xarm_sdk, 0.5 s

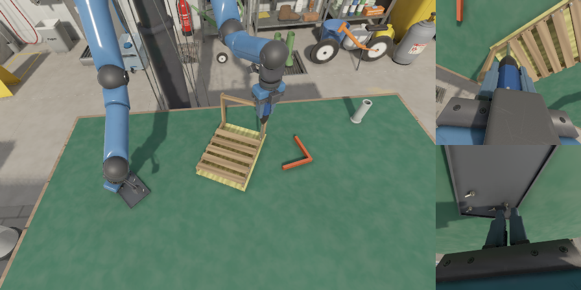R 440 -487 29, -35 -29 -89, 65 -76 -1, 11. L 606 108 238, -1 1 -100, -13 -99 -1, 34. Base. Camera 994 -290 802, -52 26 -81, 53 85 -6
right.set_servo_cartesian([440.0, -487.1, 29.2, -179.4, 27.1, 41.1])
right.set_gripper_position(102)
left.set_servo_cartesian([606.0, 108.5, 237.9, -179.6, 0.5, -7.7])
left.set_gripper_position(306)
base.move(0.0, 0.0, 0.0)

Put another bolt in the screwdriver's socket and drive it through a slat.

right.set_servo_cartesian([437.8, -488.4, 21.0, -179.7, 26.7, 40.9])
left.set_servo_cartesian([605.6, 108.4, 239.2, -179.6, 0.5, -7.7])
left.set_gripper_position(217)
base.move(-0.1, 0.0, 0.0)
